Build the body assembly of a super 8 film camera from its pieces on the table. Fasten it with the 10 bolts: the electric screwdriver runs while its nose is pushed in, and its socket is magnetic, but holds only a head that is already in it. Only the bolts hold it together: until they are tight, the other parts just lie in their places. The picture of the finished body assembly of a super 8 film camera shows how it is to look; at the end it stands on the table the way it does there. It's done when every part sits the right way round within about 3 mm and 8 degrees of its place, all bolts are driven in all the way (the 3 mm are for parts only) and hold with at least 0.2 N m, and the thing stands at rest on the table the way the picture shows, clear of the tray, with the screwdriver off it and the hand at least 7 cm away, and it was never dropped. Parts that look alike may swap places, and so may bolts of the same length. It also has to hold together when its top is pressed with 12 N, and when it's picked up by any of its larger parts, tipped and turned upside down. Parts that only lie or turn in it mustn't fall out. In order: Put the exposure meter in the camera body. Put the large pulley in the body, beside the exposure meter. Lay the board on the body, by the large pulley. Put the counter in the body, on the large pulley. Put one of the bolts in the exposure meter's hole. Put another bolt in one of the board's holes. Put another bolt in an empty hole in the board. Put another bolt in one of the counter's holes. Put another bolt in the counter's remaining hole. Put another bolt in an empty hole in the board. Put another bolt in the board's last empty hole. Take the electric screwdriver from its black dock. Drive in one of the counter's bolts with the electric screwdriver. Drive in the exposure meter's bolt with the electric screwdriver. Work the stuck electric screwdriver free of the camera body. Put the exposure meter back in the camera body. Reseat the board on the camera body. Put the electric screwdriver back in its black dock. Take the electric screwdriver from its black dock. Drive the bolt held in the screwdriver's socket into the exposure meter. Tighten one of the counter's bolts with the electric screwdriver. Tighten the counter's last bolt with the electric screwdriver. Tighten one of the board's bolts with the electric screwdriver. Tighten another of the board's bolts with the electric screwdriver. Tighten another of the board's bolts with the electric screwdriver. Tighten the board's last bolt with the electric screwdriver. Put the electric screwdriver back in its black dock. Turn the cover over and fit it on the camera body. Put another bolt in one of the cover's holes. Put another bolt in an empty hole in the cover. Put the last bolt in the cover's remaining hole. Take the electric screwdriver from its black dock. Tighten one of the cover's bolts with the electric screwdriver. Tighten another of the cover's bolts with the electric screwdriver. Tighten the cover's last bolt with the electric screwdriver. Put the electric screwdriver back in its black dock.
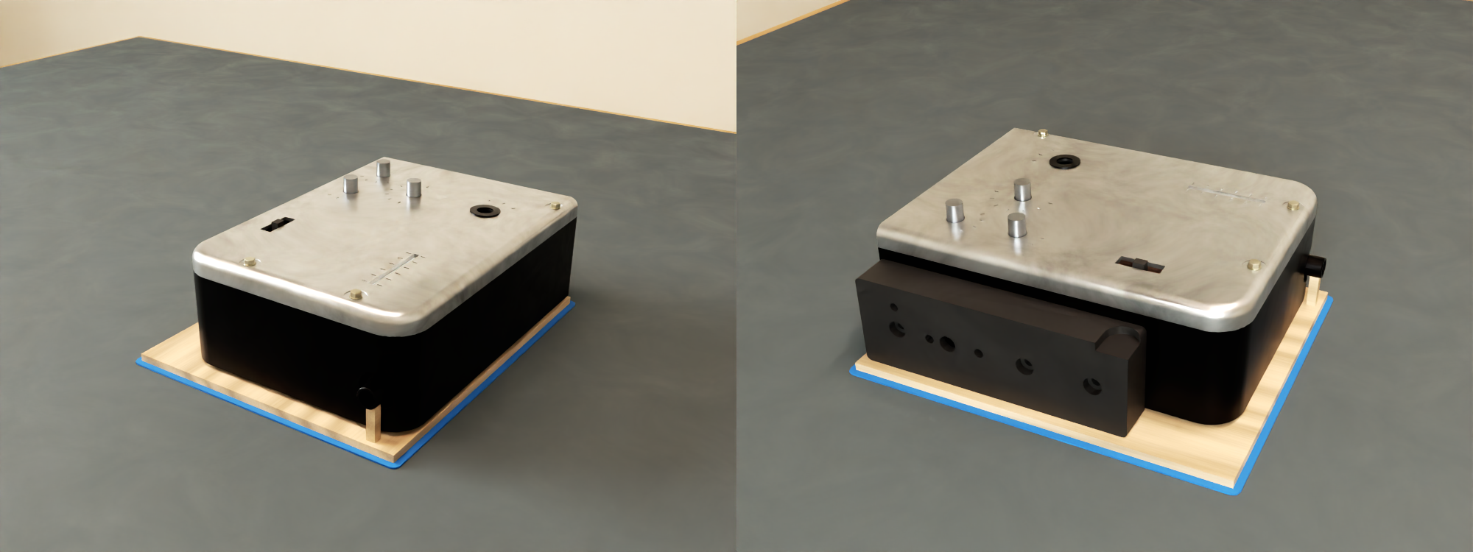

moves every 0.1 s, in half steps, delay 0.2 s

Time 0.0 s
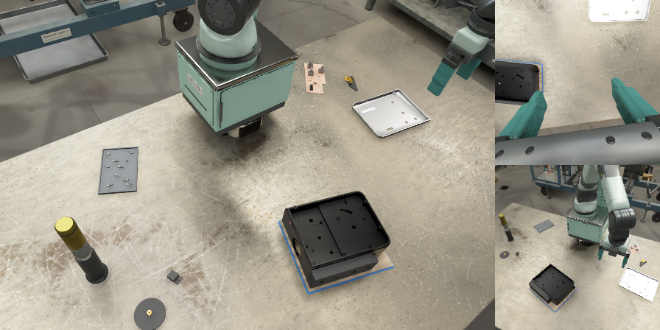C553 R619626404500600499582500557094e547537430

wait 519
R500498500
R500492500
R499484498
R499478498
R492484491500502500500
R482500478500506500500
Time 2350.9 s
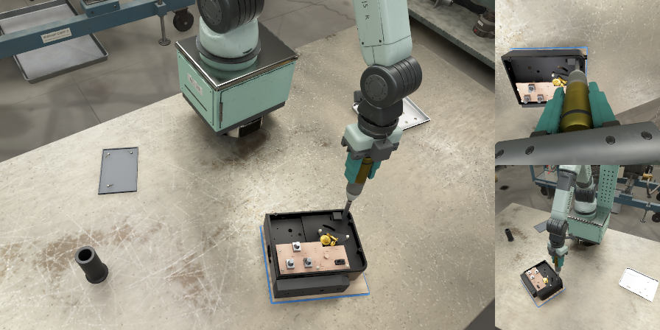C553 R570654360507599488596497529033e533536412

R501498490510500496500
R499498491510498496500
R501498494
hold
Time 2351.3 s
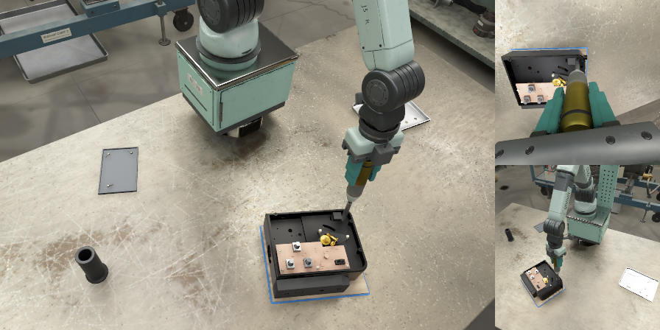C553 R570654358507599491596496528034e533537410

R499498503501500497500
R498498508497500495500
R499498510495500496500
R499500510495500496500
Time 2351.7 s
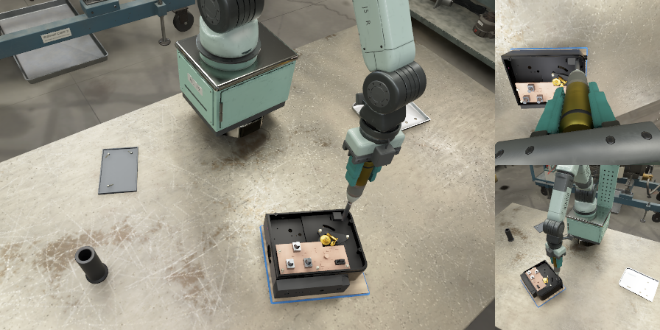C553 R570654358507599491596496529034e533537410

R500500507498500497500
hold
R499498498505500497500
R500498493508500497500
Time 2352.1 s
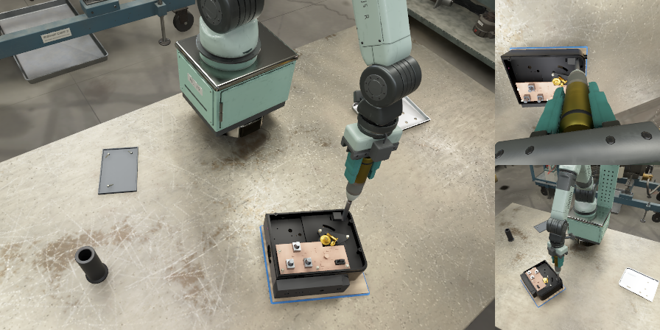C553 R570654360507599487596497529034e533536412

R500498493510500496500
R500498493508500497500
R500498493
hold
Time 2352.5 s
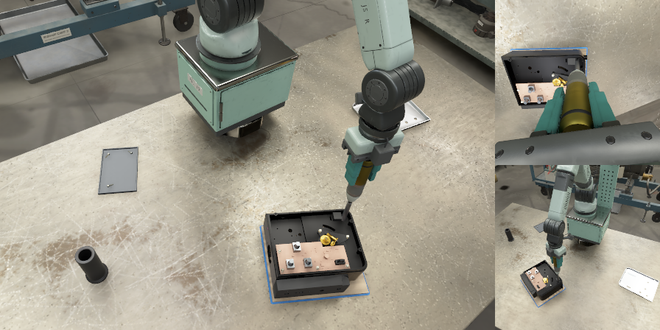C553 R569654358507599491596496528034e533537410

R499498503501500497500
R500498507498500497500
R500498507
R499498503501500497500
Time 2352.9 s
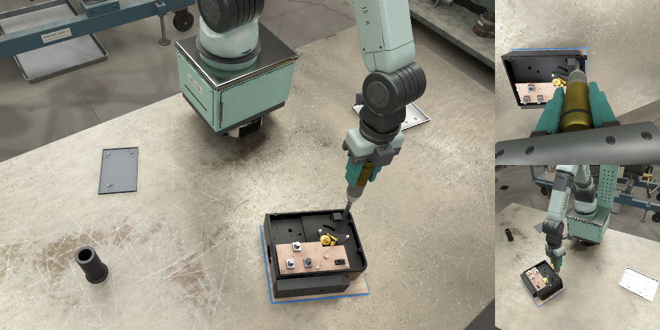C553 R570654358507599491596496529033e532537409

hold
hold
hold
hold
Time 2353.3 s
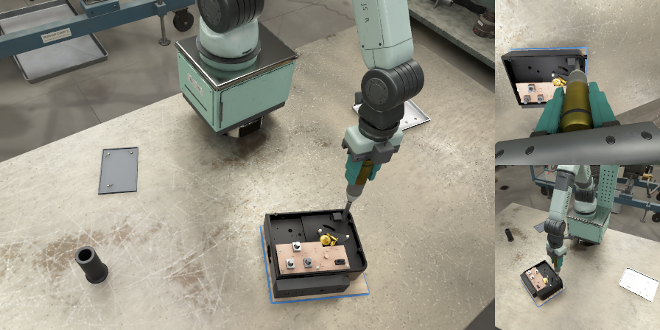C553 R569654359507599490596496529034e533537411

hold
hold
hold
R500498500501498497500
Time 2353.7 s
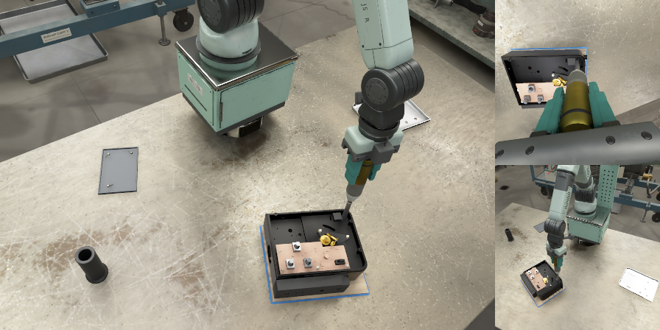C553 R569654359507599491596496528034e533537411

hold
hold
hold
hold
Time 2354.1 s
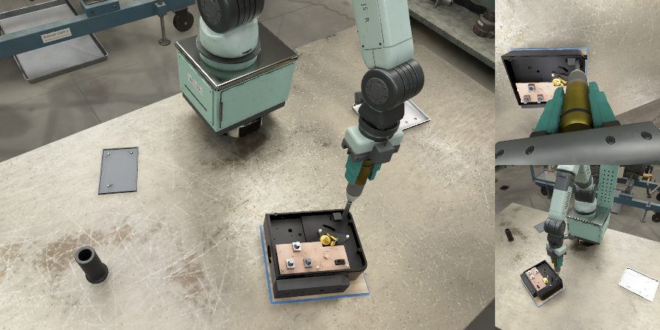C553 R569654359507599490596496529034e533537411

hold
R497498499
R495500503499500494500
R493500507496500493500
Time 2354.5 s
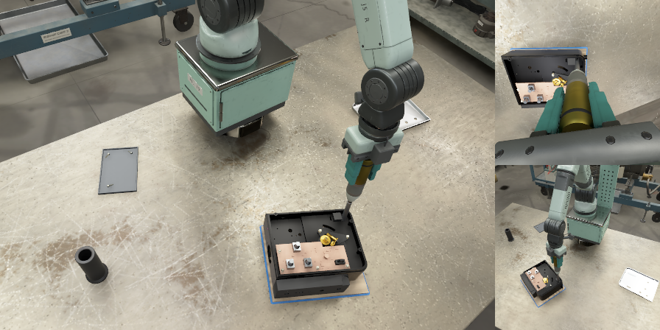C553 R569654359507599490596496529033e532537411

R494500506
R495498503498500497500
R497498499503500498500
R500498493507500500500
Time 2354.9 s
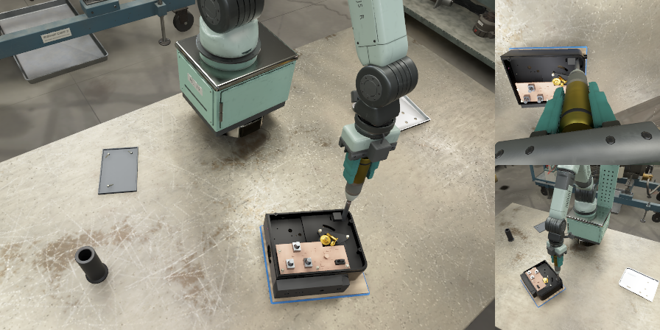C553 R569654359509599488595495529033e531536411

R501498490507500500500
R499498491507500500500
R500498493507500500500
hold
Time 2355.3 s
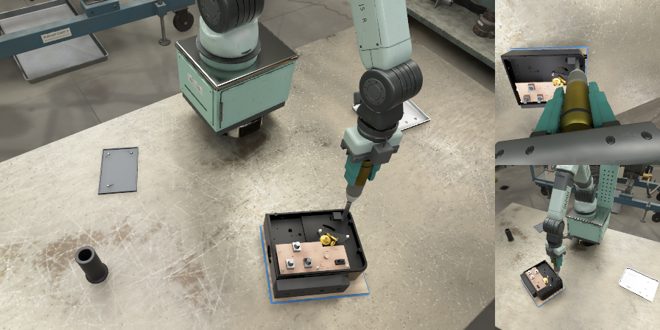C553 R569653358508599491596495529033e532537410

R497498502501500497500
R494498506498500497500
R496498505498500497500
hold
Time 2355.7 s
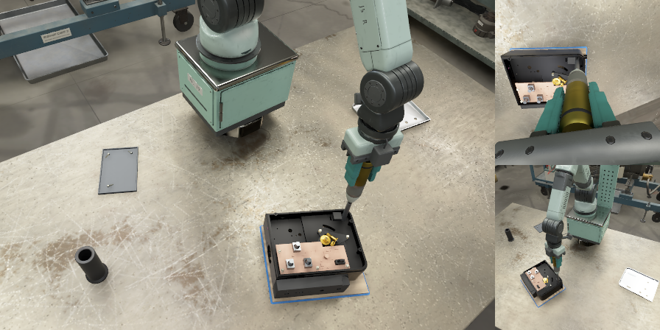C553 R569653358508599491596495529034e532537409

hold
hold
R497502499
R498500501
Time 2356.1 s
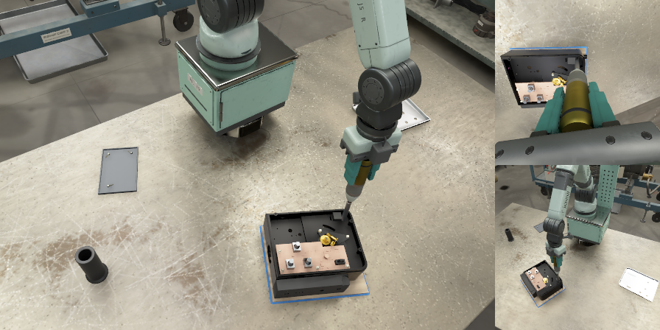C553 R569653358509599490596495529034e531536410

hold
hold
hold
hold
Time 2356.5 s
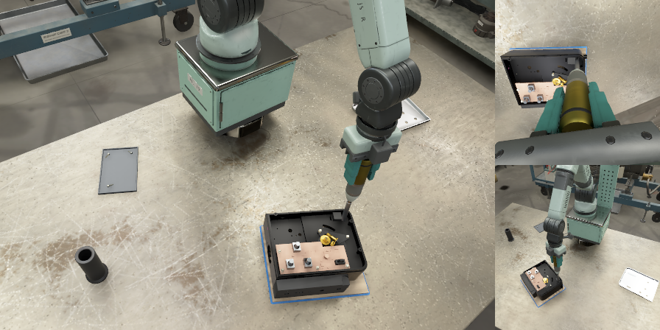C553 R569653358508599490596495529033e531536410

hold
hold
R497500499
R497498499
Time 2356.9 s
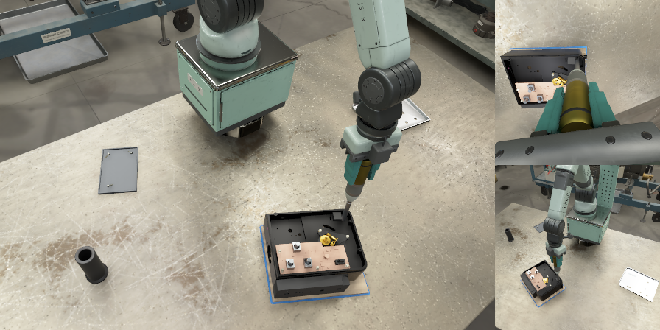C553 R569653358509599490596495529034e531536410

R494498501500500496500
R493500504497500495500
R494500506497500495500
R496502505
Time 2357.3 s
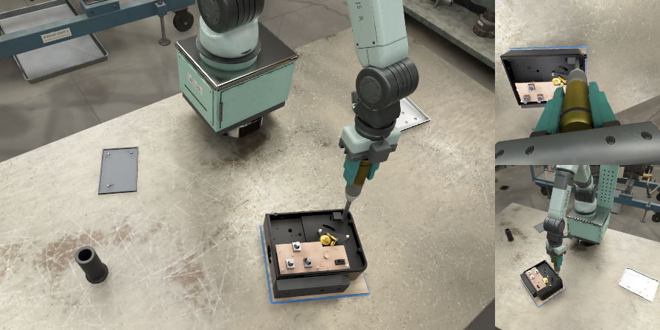C553 R568653359510599489596494529034e530536411

R496500500
R500498496506498499500
R499498491509498499500
R502498492510500501500
